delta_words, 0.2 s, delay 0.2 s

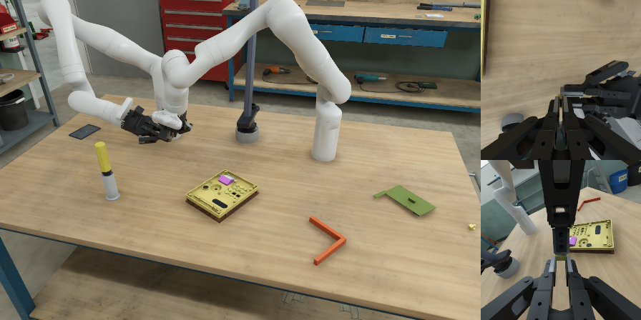R -265 640 1121, 92 33 -19, -32 40 -86, 14. L -234 612 1096, -21 86 46, -93 -32 18, 4. Camera 812, -1 55 83, 100 1 0

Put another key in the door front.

R right 0 open 12 L right 0 tipaway 0 close 4
